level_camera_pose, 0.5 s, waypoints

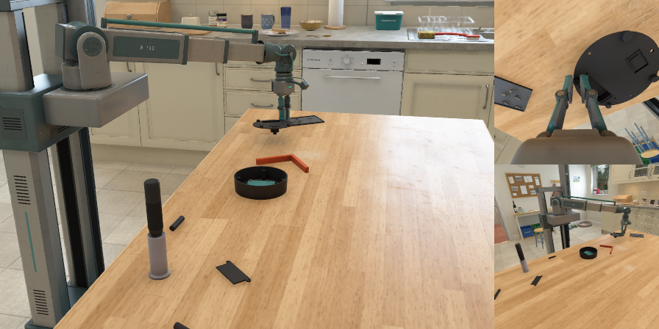R 130 593 2063, 1 100 -9, -64 -6 -77, 12. Base. Camera 674, -1 36 93, 100 2 0
R532648766501600491436494423012 B500500500

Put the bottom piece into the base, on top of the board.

R530637738501600493432495427000
